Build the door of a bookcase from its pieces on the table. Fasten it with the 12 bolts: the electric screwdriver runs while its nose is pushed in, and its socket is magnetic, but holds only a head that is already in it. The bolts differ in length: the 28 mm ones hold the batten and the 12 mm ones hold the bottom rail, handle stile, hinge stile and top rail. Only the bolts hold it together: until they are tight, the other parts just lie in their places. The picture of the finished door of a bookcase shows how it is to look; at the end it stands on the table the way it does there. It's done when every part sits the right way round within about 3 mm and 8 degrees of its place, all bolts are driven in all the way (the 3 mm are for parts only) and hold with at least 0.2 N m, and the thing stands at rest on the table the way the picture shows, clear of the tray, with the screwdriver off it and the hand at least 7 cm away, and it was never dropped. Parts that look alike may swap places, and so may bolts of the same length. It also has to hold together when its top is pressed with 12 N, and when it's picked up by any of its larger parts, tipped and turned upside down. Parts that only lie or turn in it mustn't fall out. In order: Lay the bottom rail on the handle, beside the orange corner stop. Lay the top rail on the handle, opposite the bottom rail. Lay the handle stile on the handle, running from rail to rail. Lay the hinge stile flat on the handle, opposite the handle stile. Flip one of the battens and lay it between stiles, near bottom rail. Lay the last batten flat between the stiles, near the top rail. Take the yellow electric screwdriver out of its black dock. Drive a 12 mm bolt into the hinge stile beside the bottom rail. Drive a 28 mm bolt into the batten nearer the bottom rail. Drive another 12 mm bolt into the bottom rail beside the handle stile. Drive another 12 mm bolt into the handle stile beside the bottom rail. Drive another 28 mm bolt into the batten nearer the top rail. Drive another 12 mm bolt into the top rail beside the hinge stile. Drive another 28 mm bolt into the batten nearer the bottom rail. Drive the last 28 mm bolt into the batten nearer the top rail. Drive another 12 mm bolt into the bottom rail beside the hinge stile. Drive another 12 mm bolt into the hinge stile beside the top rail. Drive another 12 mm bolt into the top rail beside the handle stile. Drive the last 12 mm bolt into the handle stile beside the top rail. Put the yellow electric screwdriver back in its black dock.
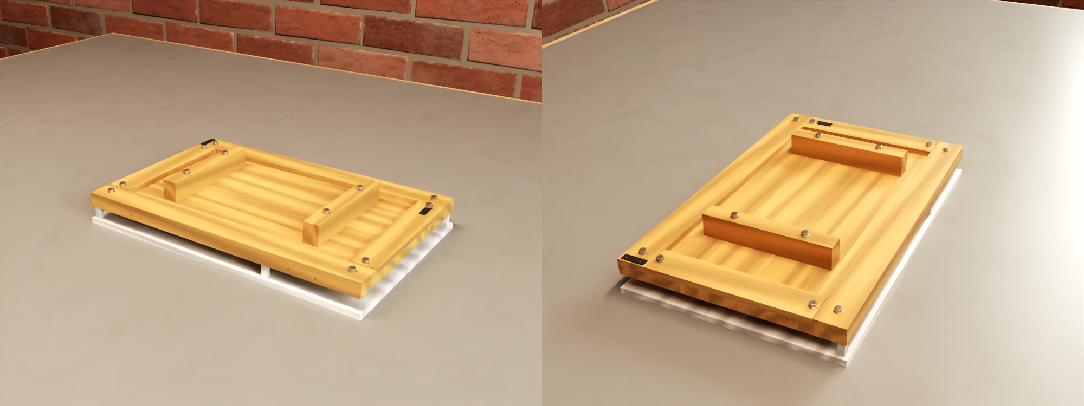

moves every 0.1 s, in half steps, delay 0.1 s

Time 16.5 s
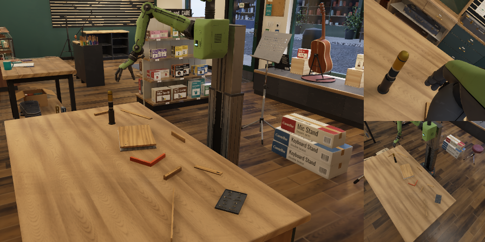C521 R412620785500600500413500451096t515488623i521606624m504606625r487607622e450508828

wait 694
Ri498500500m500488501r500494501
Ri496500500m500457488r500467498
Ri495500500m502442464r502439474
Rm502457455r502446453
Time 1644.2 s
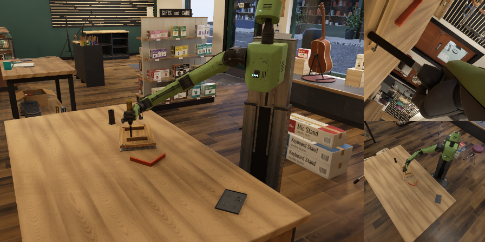C521 R421645656410505457543503410000t535565602i520539566m505538566r490535560e514609722

hold
hold
hold
hold
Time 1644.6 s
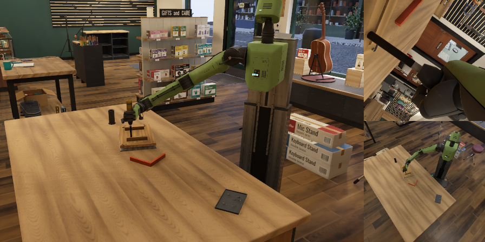C521 R421645656410504457543502410000t535565602i520539566m505538566r490535560e514609722

hold
hold
R499508503m501508494
hold
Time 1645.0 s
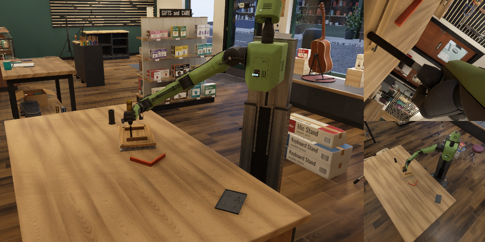C521 R421645656410504457543502410000t535565602i520539566m505538566r490535560e514609722

hold
hold
Rm500508494
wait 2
R500504500
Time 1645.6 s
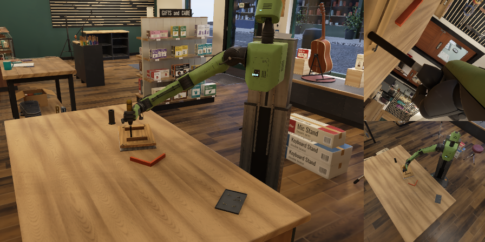C521 R421646656410504457543502410000t535565602i520539566m506538566r490535560e514609722

R500500500501498502500
R501498502
R503498501499496503500m499508494
R507498495505496507500
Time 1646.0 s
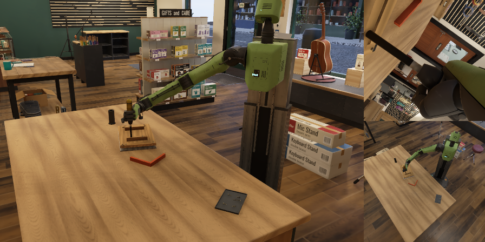C521 R421645656410504456544503410000t535565602i520539566m506538566r490535560e514609722

R511498485515498511500
R514498477523500514500
R515498474526502515500
R514500477526504515500
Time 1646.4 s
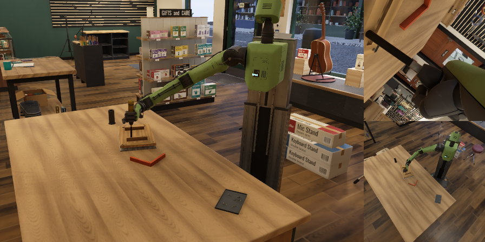C521 R423644652410502456544516411000t535565602i520539566m505538566r490535560e514607724

R512502478523504514500m500508494
R513502479521504515500
R514504481521506515500
R512504482521506513500
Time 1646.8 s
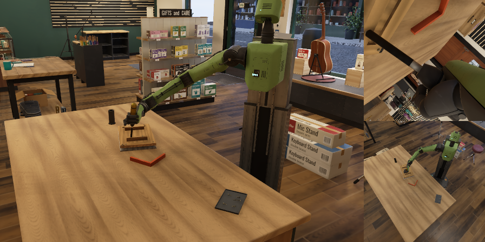C521 R426645648408500460538534414000t535565602i520539566m505538566r490535560e514606727

R511504485518506512500
R508498488513504510500
R504490494509500505500
R505480496507496501500i500508491
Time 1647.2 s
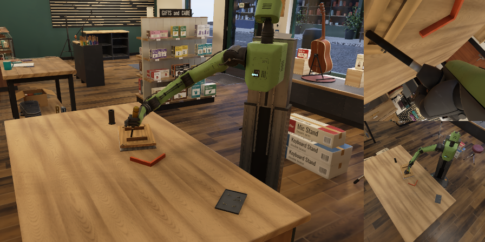C521 R427645645407497464531546417000t535565602i520539566m505538566r490535560e515607727

R510474498506492498500
R521484498504490494500
R529500501506490493500
R525510503504494494500
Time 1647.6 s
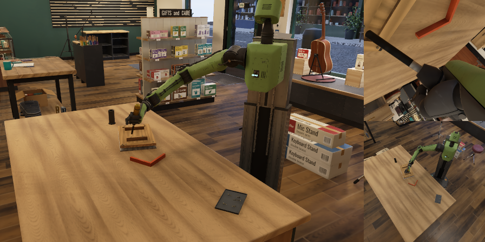C521 R430642644409499459536549420000t535565602i520539566m505538566r490535560e513601729

R513506501m501508494
hold
hold
Ri501508491
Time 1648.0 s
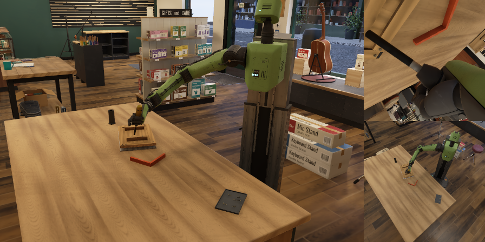C521 R432644644410501457538549422000t535565602i520539566m506538566r490535560e513600731

hold
hold
Rm500508495
hold
Rm499508495
hold
hold
Rm500508494
hold
hold
hold
hold
hold
hold
hold
hold
hold
hold
hold
hold
hold
hold
hold
hold
hold
hold
Ri501507491
hold
hold
hold
hold
hold
hold
hold
hold
hold
hold
hold
hold
Ri501508491
hold
hold
hold
hold
hold
hold
hold
hold
hold
hold
hold
hold
Rm501508494
hold
Ri500508491
hold
hold
Rm500508494
hold
Rm499508495
hold
hold
hold
Ri501508491m500508494
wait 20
Ri501508491
hold
hold
hold
hold
hold
hold
hold
hold
hold
Rm501508494
hold
hold
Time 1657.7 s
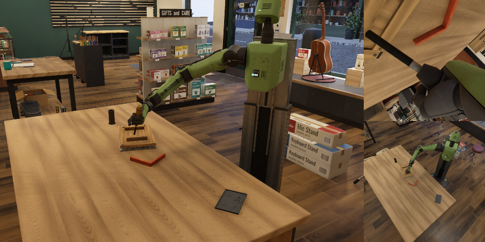C521 R432644644410501457538549422000t535565602i520539566m506538566r490535560e513600731

hold
hold
Rm500508495
hold
hold
Rm499508494
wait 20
Rm501508494
hold
hold
hold
hold
hold
Rm499508495
hold
hold
hold
hold
Rm500508494
hold
hold
hold
hold
hold
hold
hold
hold
hold
hold
Ri500508492
hold
hold
hold
hold
hold
hold
Ri501508491
hold
hold
hold
hold
hold
hold
hold
Rm501508494
hold
hold
Rr499507493
Rm500508494
hold
hold
hold
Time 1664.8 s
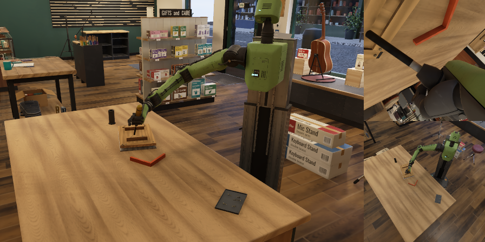C521 R432644644410501457538549422000t535565602i520539566m505538566r490535560e513600731

Ri501508491m499508495
hold
hold
Rr499508494
hold
hold
hold
hold
Rm500508494
hold
Rr500508494
hold
hold
hold
hold
hold
hold
hold
hold
hold
hold
hold
hold
hold
Rm501508494
hold
Rr499508494
hold
hold
Rm500508494
hold
Rm499508494
hold
hold
hold
hold
hold
hold
hold
Rm500508495
hold
hold
hold
hold
hold
Rm500508494
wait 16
Rr499507493
hold
hold
hold
hold
hold
hold
Rr499508494
hold
hold
hold
Ri500508491
hold
Rr500508494
hold
hold
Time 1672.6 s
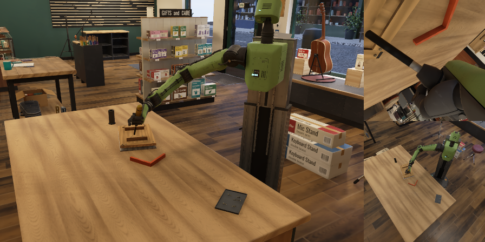C521 R432644644410501457538549422000t535565602i520539566m505538566r490535560e513600731

Ri501508491
hold
hold
hold
hold
hold
hold
hold
hold
hold
hold
hold
hold
hold
hold
hold
Rr499508494
hold
Ri501508491
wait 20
Rr499507493
hold
hold
R503494501501498497500
R503482501501494497500
R502470499502486495500
R502458499501478491500
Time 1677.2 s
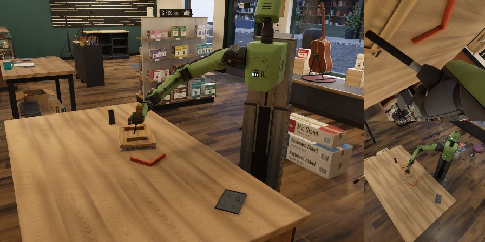C521 R432642644411502454541549423000t535565602i520539566m505538566r490535560e512598731

R503452497500474489500
R502450499500474489500m501508494
R502454504499476492500
R502460504499480492500r500508494
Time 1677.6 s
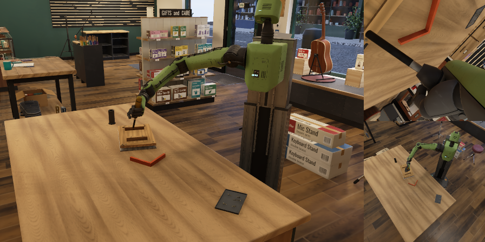C521 R433633643421508439557546432000t535565602i520539566m506538566r490535560e507585731

R502468504500484494500
R501482502
Rm499508495
Rr499508494
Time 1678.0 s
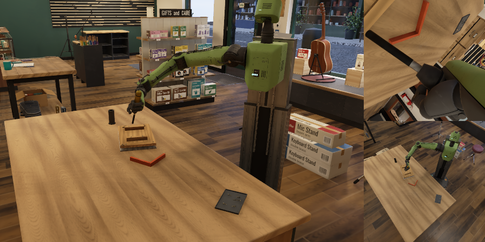C521 R433628644427510432565543437000t535565602i520539566m506538566r491535560e505578729

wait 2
Rm500508494
R504498498500498500500 B500500504
R509496490 B500500512
R518492475502496499500 B500500523
R528488463502496499500 B500500533
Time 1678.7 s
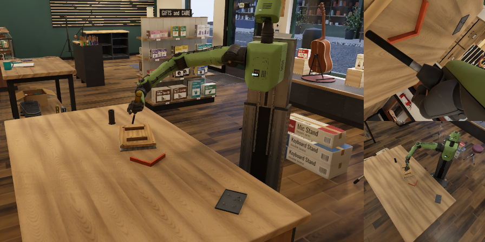C521 R434628641429509431566543438000t535565602i520539566m505538566r490535560e504579728

R535486460502494499500 B500500542
R537484463500494500500 B500500550
R535484470500494500500 B500500558
R533486476 B500500565
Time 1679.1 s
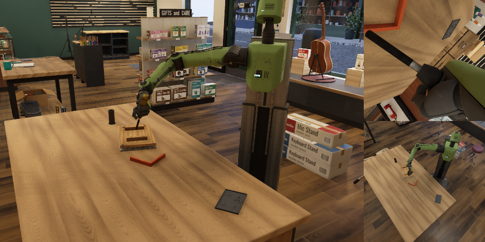C521 R447625612440509421574544449000t535565602i520539566m505538566r490535560e499577713

R532486478503496501500 B500500571
R530488483503494501500 B500500576
R527490487 B500500579
R522492491499496498500 B500500582
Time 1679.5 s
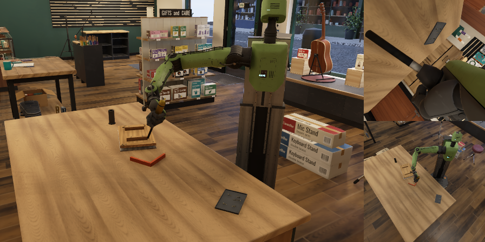C521 R471623575460509409583545468000t535565602i520539566m505538566r490535560e495574687

R517492495 B500500584
R514494498502498499500 B500500586
R511496500503498501500 B500500585
R504498500 B500500583
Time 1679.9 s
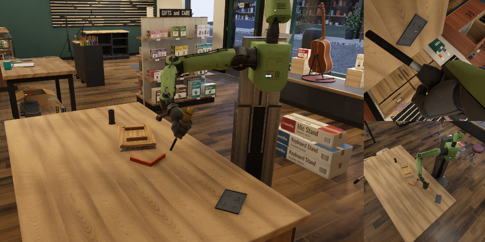C521 R505622541485509402589544490000t535565602i520539566m505538566r490535560e497574656

R498498501500500500500 B500500579
R489500500 B500500575
R485504500502502499500 B500500571
R480504499502504499500 B500500564
